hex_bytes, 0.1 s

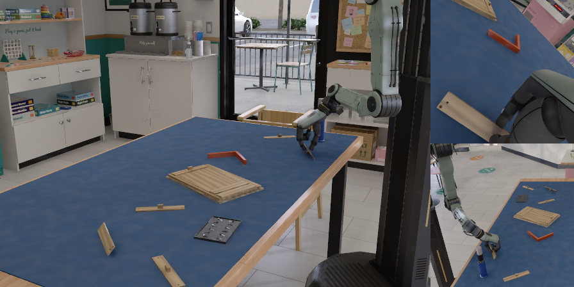R 403 609 2027, 0 100 0, -100 0 -2, 3, tips 20 40 148, 21 73 149, 8 52 88, -14 48 79. Base. Camera 637, 0 28 96, 100 1 0

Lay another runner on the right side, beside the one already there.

7FD7F3803800800800FFF8008008008008008008018017EC8008017ED800800800
